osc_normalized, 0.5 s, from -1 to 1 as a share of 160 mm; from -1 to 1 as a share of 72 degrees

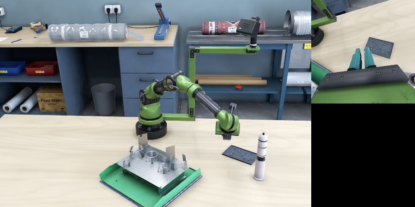R 264 372 158, -75 3 -66, 6 100 -1, 14. Camera 1553 246 907, -90 -13 -42, -12 99 -4

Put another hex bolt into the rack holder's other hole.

[-0.312, 0.496, -0.394, 0.052, 0.216, -0.214, 0.68]
